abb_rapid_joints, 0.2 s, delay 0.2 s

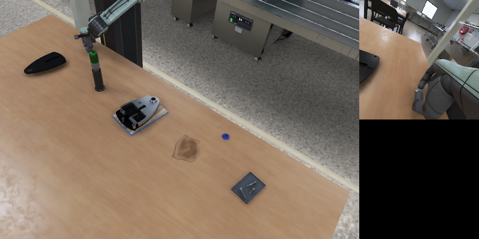R joints 102 -9 76 -44 -76 120, -123 -247 11, -13 -7 -99, -90 42 9, 0, tips 23 43 128, 24 70 130, 8 53 78, -13 51 69. Torso joints 844. Base. Camera 988 -984 998, -35 53 -77, 78 62 7
MoveAbsJ [101.7,-9.4,76.4,-43.9,-75.8,119.7], vmax, fine, tool0;
g_MoveTo 0.0;
Set_thumb [22.8,43.0,128.3];
Set_index [24.5,69.9,130.1];
Set_middle [8.3,53.1,78.1];
Set_ring [-13.4,51.1,69.3];
Set_torso [844.4];
Set_base [0.0,0.0,0.0];

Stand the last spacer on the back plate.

MoveAbsJ [98.8,-7.9,73.6,-49.4,-78.2,107.7], vmax, fine, tool0;
g_MoveTo 0.5;
Set_thumb [23.2,45.4,127.7];
Set_index [24.8,67.0,128.9];
Set_middle [8.3,53.1,78.6];
Set_ring [-13.3,50.3,69.6];
